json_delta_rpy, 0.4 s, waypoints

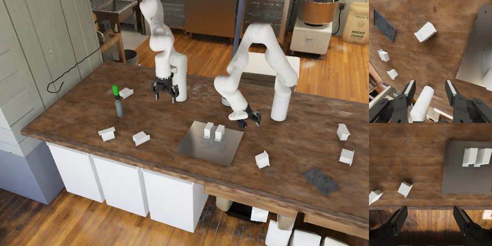R 494 -227 292, 0 0 -100, 0 100 0, 85. L 453 218 215, -33 38 -86, -2 -92 -40, 58. Camera 1689 368 1190, -72 -30 -62, -36 93 -3

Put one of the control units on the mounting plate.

{"right": {"position": {"x": -0.1, "y": -0.1, "z": 0.0}}, "left": {"position": {"x": 11.8, "y": 11.8, "z": -19.7}, "rotation": {"roll": 11.4, "pitch": -11.0, "yaw": 22.1}}}
